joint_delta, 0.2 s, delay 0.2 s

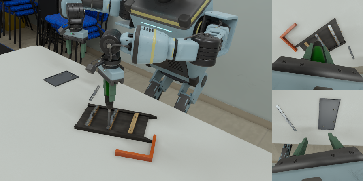R joints 126 70 -90 130 -86 93 -136, 395 -304 902, -1 0 -100, 27 -96 0, 70. L joints 128 21 -93 76 97 -91 36, 592 108 923, 0 0 -100, -33 -94 0, 31. Torso joints 352. Base. Camera 1243 707 1461, -70 -51 -50, -63 77 8

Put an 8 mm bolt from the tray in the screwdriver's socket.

L500499499499499499500469
